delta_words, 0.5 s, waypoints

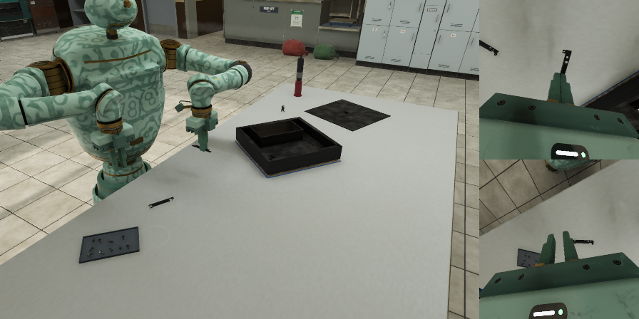R -367 521 867, 0 100 0, 68 0 73, 16. L -125 537 1017, -1 100 -1, 59 1 81, 0. Base. Camera 1407, 0 50 87, 100 0 0

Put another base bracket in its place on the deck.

R right 0 tipaway 0 L right 158 up 2 away 115 cw 25 B500500500
